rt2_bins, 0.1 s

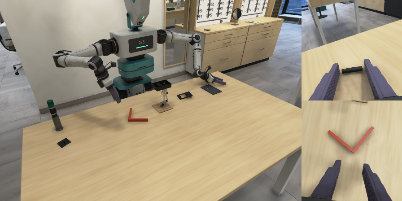R 399 -343 190, 3 33 -94, 100 -8 0, 47. L 420 644 16, 41 83 -38, 90 -44 0, 53. Base. Camera 1342 -708 784, -71 46 -53, 56 83 -3

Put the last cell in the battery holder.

0 128 128 128 128 128 128 162 128 128 129 128 128 128 157 128 128 128
